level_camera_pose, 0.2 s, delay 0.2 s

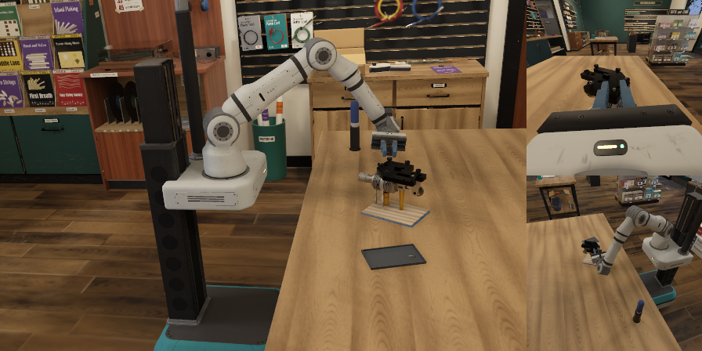R 360 587 1567, -18 7 -98, -98 -8 18, 20. Base. Camera 758, -3 38 93, 100 7 0
R590647642482507402402492518020 B500500500

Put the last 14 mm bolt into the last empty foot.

R590644642
